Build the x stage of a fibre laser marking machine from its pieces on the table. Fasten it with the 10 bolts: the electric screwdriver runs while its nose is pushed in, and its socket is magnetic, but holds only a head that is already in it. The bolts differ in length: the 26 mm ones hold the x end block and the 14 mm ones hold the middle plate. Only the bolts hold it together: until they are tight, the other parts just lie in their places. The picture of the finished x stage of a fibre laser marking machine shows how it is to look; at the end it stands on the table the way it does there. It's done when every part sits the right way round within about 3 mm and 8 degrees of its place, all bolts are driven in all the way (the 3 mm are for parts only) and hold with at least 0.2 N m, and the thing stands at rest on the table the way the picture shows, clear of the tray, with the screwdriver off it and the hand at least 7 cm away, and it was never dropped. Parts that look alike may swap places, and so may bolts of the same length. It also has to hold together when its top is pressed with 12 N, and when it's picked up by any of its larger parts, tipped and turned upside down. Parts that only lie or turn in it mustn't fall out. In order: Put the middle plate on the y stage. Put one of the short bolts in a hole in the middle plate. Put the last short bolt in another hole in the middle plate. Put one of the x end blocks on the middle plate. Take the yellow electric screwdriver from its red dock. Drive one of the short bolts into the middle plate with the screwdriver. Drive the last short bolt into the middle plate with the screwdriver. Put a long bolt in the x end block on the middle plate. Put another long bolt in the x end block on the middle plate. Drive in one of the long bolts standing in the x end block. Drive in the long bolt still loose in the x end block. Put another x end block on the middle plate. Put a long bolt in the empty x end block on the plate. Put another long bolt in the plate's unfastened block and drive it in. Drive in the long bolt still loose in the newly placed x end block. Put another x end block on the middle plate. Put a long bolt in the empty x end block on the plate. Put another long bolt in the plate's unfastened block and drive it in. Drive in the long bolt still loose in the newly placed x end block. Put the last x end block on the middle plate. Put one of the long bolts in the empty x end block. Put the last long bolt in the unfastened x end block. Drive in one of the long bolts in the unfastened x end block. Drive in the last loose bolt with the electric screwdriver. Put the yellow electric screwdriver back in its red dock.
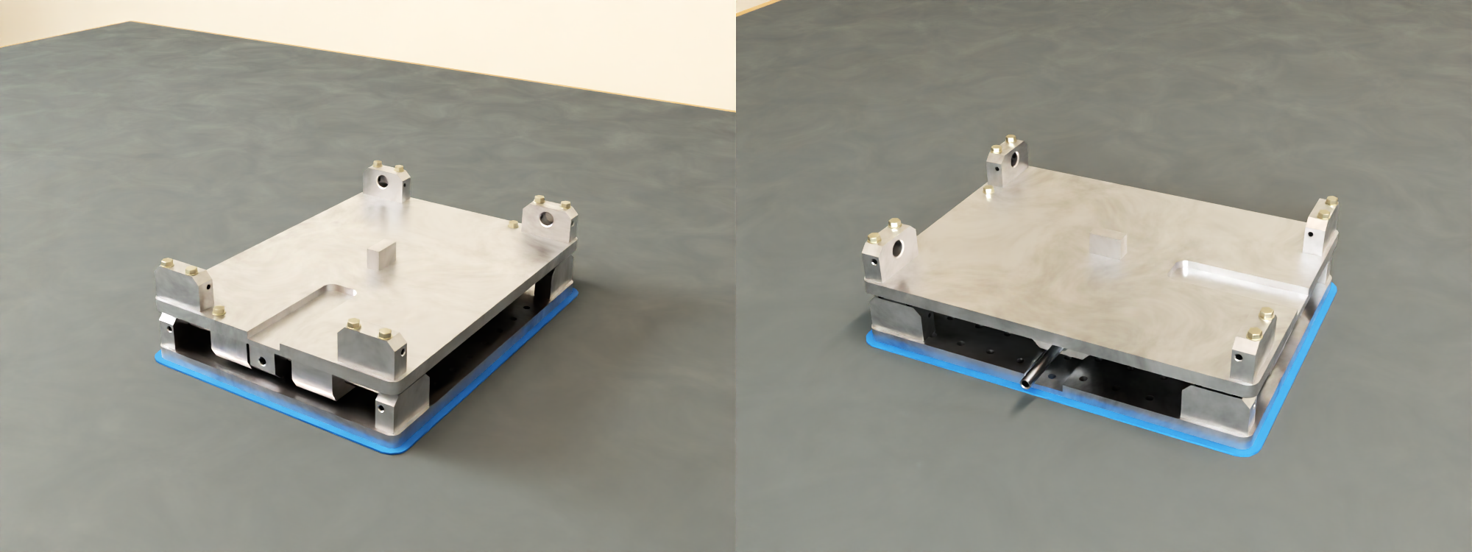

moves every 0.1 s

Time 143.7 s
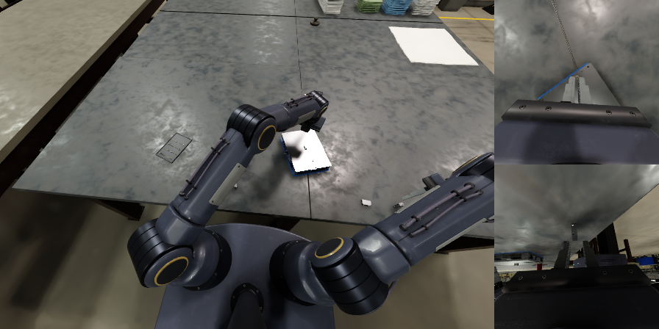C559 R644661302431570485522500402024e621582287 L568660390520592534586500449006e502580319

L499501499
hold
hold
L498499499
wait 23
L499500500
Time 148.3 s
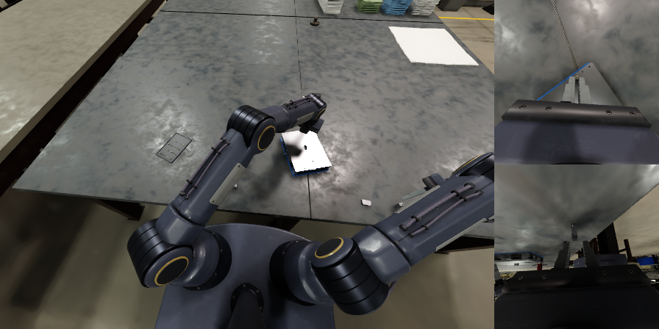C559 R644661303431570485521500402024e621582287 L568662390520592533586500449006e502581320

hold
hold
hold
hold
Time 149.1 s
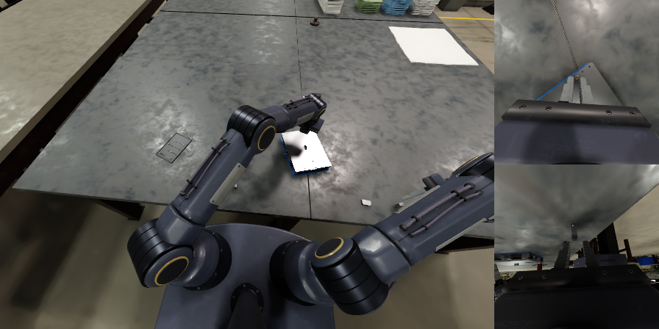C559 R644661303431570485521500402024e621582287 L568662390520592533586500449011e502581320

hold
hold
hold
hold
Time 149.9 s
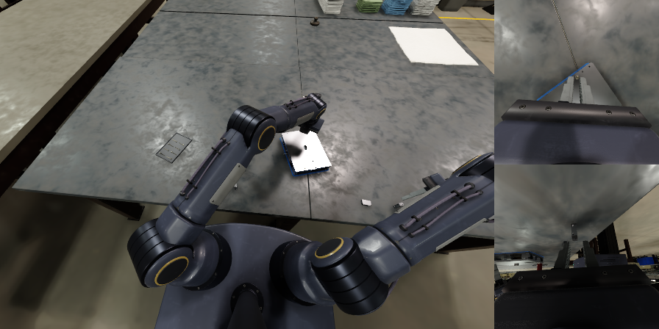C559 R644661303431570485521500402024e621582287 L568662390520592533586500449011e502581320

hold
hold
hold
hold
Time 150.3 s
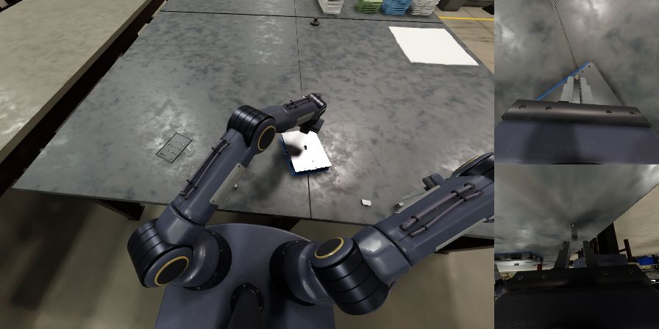C559 R644661303431570485521500402024e621582287 L568662390520592533586500449011e502581320

hold
hold
hold
hold
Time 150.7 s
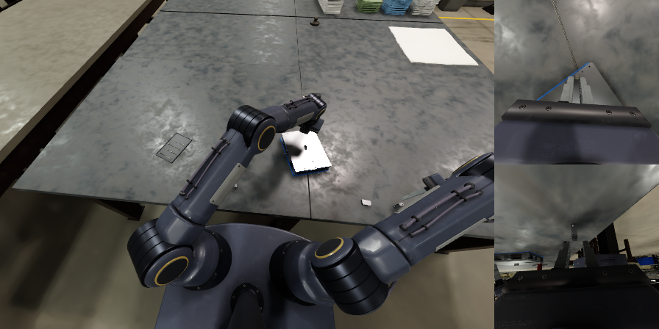C559 R644661303431570485521500402024e621582287 L568662390520592533586500449011e502581320

hold
hold
hold
hold
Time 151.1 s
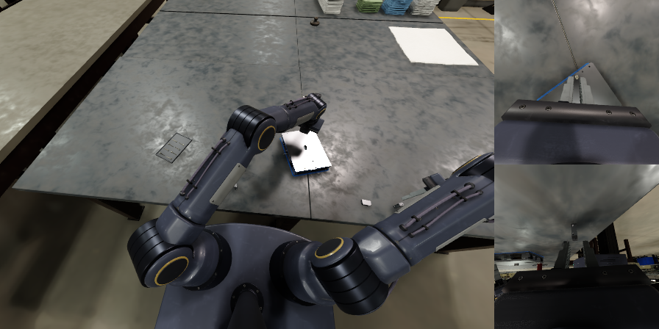C559 R644661303431570485521500402024e621582287 L568662390520592533586500449011e502581320

hold
hold
hold
hold
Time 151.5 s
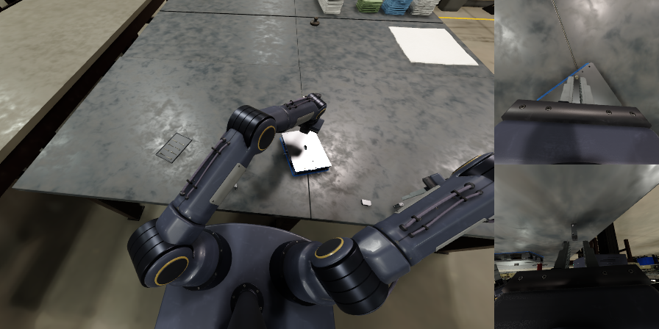C559 R644661303431570485521500402024e621582287 L568662390520592533586500449011e502581320

hold
hold
hold
hold
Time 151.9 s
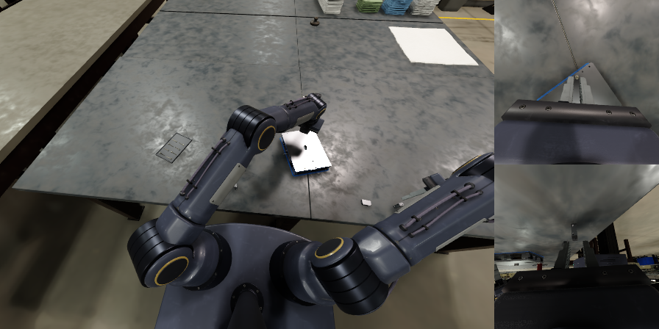C559 R644661303431570485521500402024e621582287 L568662390520592533586500449011e502581320

hold
hold
hold
hold
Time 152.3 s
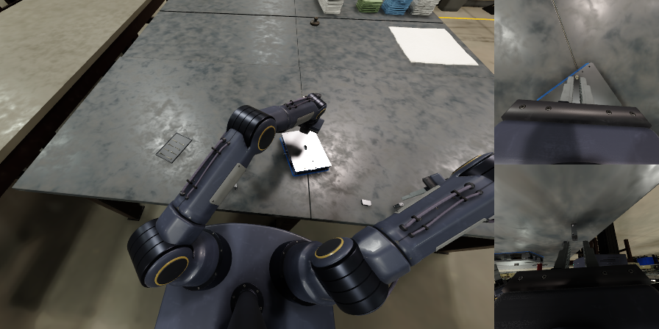C559 R644661303431570485521500402024e621582287 L568662390520592533586500449011e502581320

hold
hold
hold
hold
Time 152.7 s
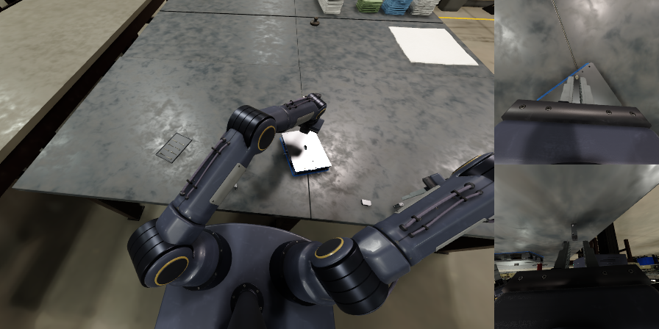C559 R644661303431570485521500402024e621582287 L568662390520592533586500449011e502581320

hold
hold
hold
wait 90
R499498500 L498497499
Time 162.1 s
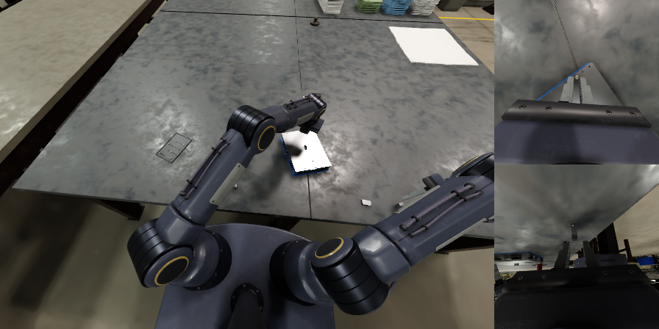C559 R644661303431570485521500402024e621582287 L568662390520592533586500449011e502581320

R500494501501496498500 L498488499498497501500
R501490502501490497500 L495479498496494502505
R502489505501486495500 L483474497494491503500
R504491507502484495500 L470474496492489504500
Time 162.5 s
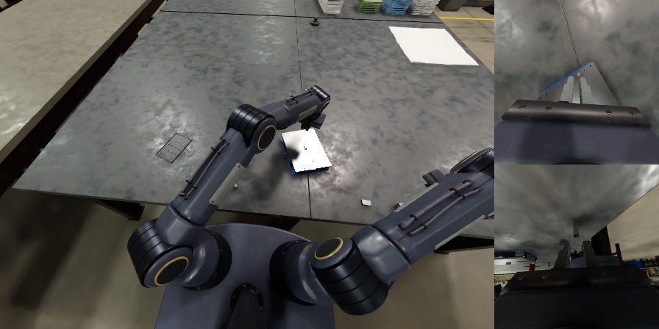C559 R645659304436573478533500406024e618579289 L565656389515594530590500456011e501579320

R505492509503482495500 L458476495491487504500
R506495509503482495500 L452482493491487503497
R507497510503482494500 L447484490490487503500
R507497510503482494500 L447486489490487503500
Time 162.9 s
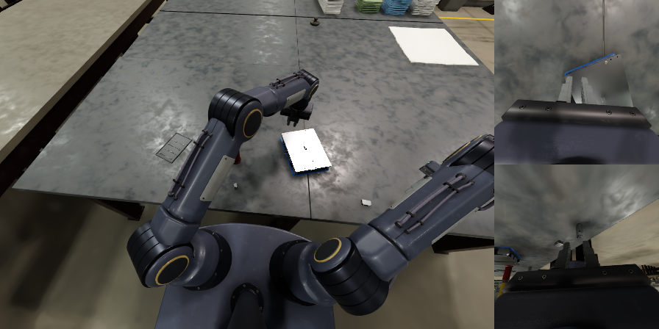C559 R648657308449579466556501417024e615578293 L546647387505598519596500473016e492568320

R507498509504482495500 L447489490490487502507
R507498510504482496500 L446492490490487502500
R506498510504483496500 L446494490490487501500
R506498509504484496500 L448495489490488501500
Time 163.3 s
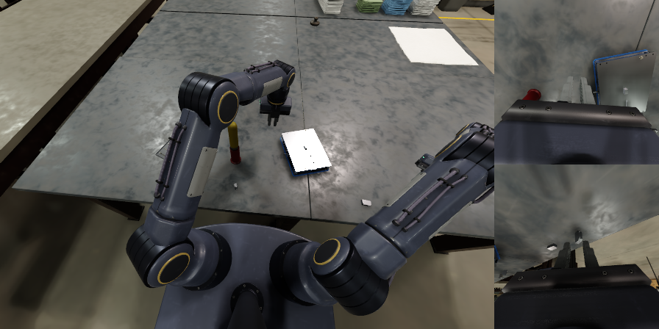C559 R651656313464584459576501435024e612577296 L524644383501600505600500492013e480559320

R507498509504486497500 L446496489490487500500
R506497508503490498500 L447497490490487500500
R503498505502494499500 L446498492490487500500
L447499492490487499500
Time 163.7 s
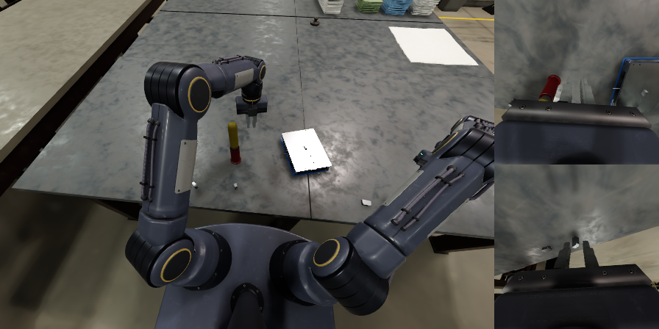C559 R654656316473586458585501447024e611576297 L502642380501600491599500511013e467554320

L447501492490487498500
L446501492490487498500
L446503491490488497500
L446503491491487497500
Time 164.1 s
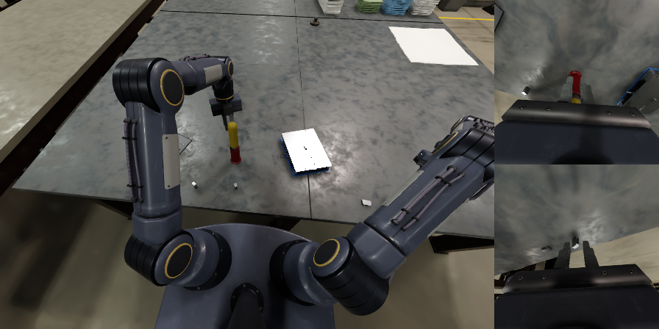C559 R654656316473587458585501448024e611576297 L480643377507597477595500530013e454554321

L448504491491487497500
L446505490491487496500
L446506490491488495500
L445507490491487495500
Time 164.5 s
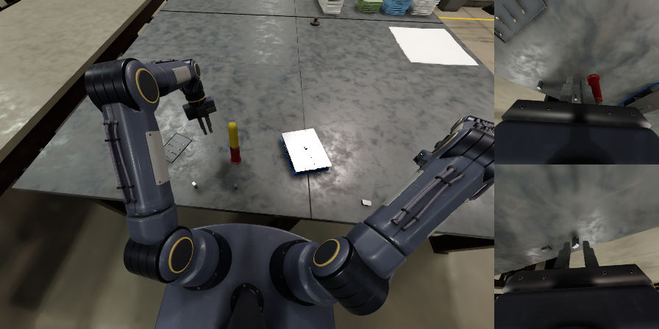C559 R654656316473587458585501448024e611576297 L458645373518593467588499547013e442555322

L445509490491487495500
L447511490492487495500
L448514490492488494500
L449517490493488494500
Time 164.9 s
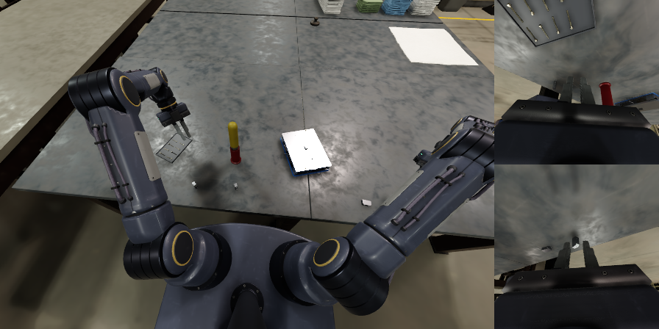C559 R654656316473587458585501448024e611576297 L436650370532586461578500563013e429562325

L453522491493487493500
L458526492493487493500
L470528494493487493500
L482526496494487493500
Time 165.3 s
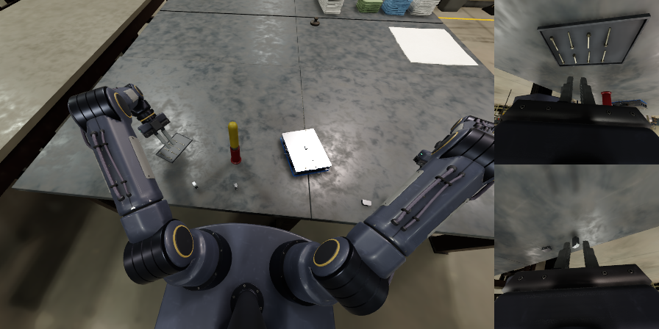C559 R654656316473587458585501448024e611576297 L419660367548578460564500577013e417575328

L491520498495487492500
L496513500496489493500
L499507500497493496500
hold
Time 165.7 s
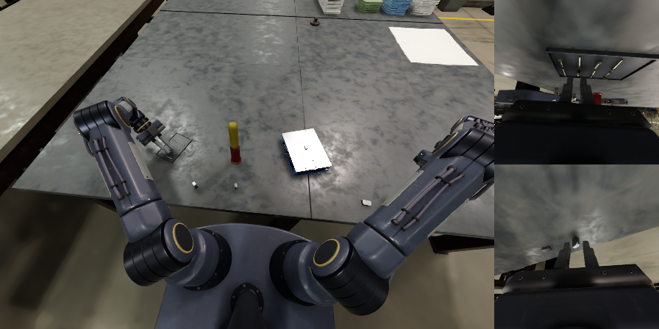C559 R654655316473587458585501448024e611576297 L416667367561570463552500586013e411585329

L501501499
hold
hold
hold
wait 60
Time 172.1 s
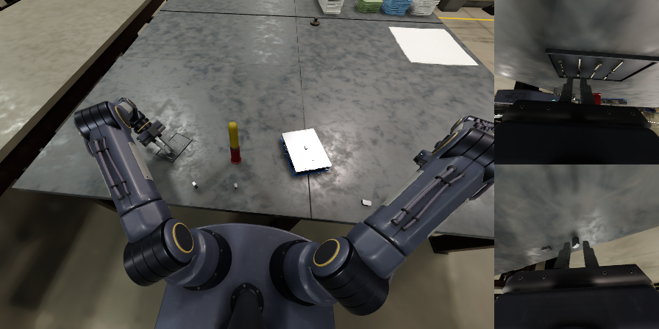C559 R654656316473587458585501448024e611576297 L416667367561570463551500586013e411585329

R500497499
R500495499
R499495499
R499497499
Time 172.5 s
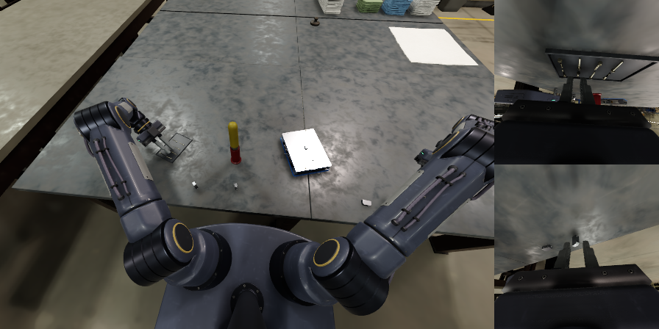C559 R654654316473587458585501448024e611575297 L416667367561570463551500586013e411585329

hold
hold
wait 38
R497500495499504500500
R494501489498508501500
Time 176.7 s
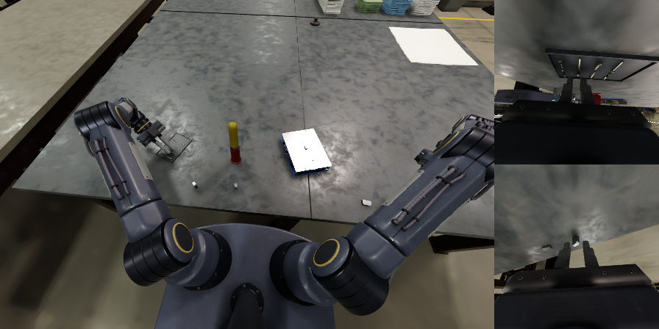C559 R654654315472586458584500446024e611575297 L416667367561570463551500586013e411585329

R493502485497513502500
R492502486497516503500
R492501486496517504500
R491500485496517504500
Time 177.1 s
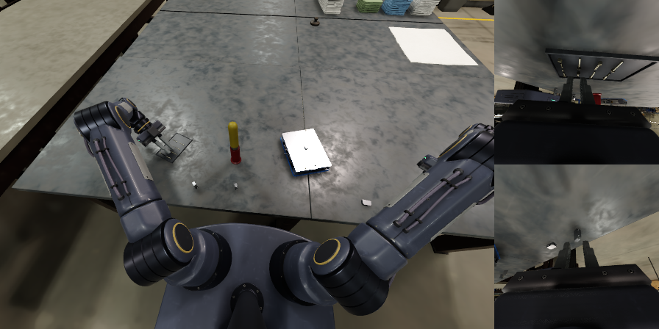C559 R651655310460583461571501429024e613575294 L416667367561570463551500586013e411585329

R491501485496518504500
R492501486497518505500
R492502486497518505500
R493504487498518505500
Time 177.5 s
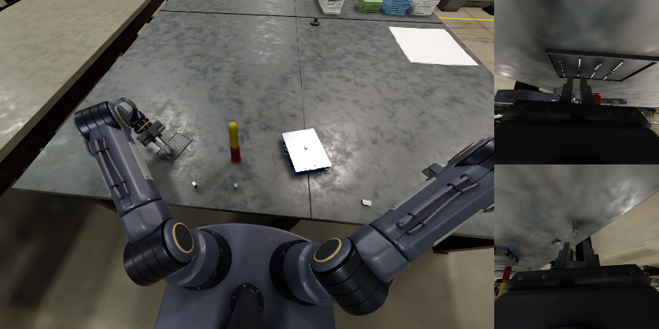C559 R647656304446578469550500413024e616576290 L416667367561570463551500586013e411585329

R493506489498518505500
R494508490498518505500
R496509493498517505500
R498509496499517505500
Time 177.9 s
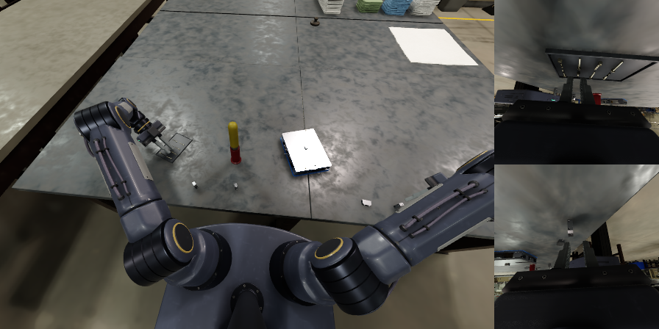C559 R645659300434573483526500403024e620578286 L416667367561570463551500586013e411585329

R499507499500511503500
R499504499
R499501500500501500500
hold
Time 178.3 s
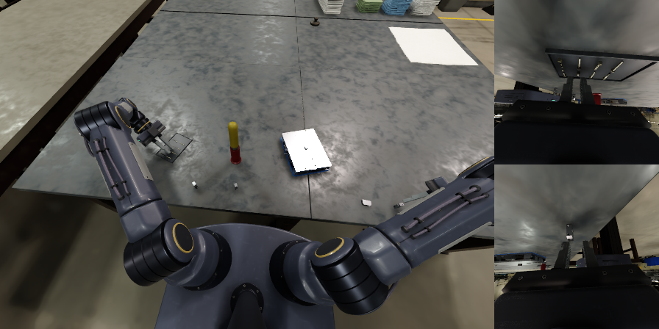C559 R645662300430571489516500401024e622580284 L416667367561570463551500586013e411585329

R500499499
hold
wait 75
R500498499
R502492500501499497500
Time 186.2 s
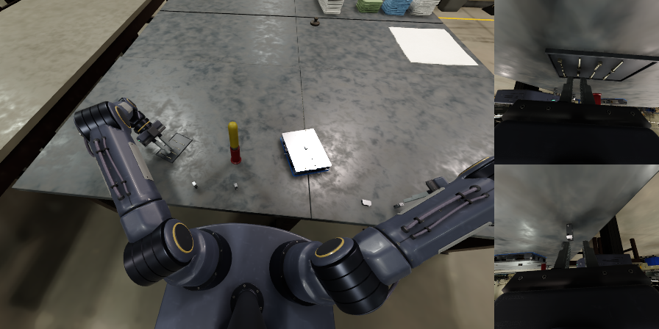C559 R645661300430571489516500401024e622580284 L416667367561570463551500586013e411585329

R505484500502499492500
R513483501502498487500
R522486503503498484500
R528491505503498483500
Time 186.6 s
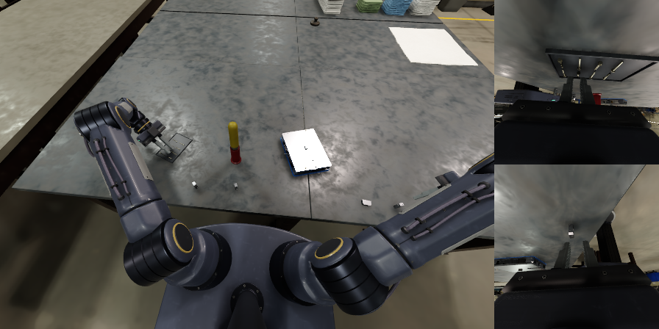C559 R652655301446583490518501402024e618572283 L416667367561570463551500586013e411585329

R529494504503498484500
R526495503503498486500
R520495502503498490500
R512497501502499494500
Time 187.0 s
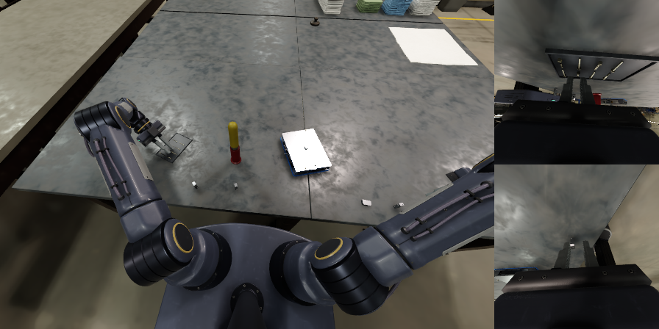C559 R662653303461592492521501402024e617569283 L416667367561570463551500586013e411585329

hold
hold
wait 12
R499499499500500500522
R494501498500500499500e494495504
